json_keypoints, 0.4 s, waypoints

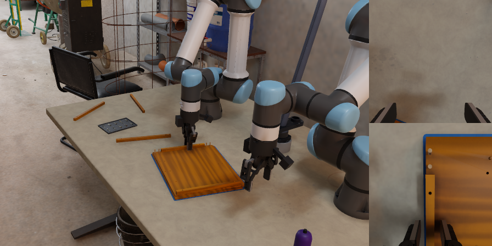R 342 -165 796, 0 0 -100, 26 97 0, 26. L 420 304 910, 0 0 -100, 98 17 0, 84. Camera 1157 989 1547, -51 -75 -43, -83 55 4
{"right": {"points": [342.1, -164.7, 916.5, 336.1, -187.0, 796.5, 348.1, -142.5, 796.4]}, "left": {"points": [419.7, 304.0, 1029.7, 470.5, 313.1, 909.6, 368.5, 295.3, 909.8]}}

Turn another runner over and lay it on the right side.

{"right": {"points": [342.9, -165.7, 931.5, 336.1, -189.8, 811.5, 349.1, -141.4, 811.5]}}
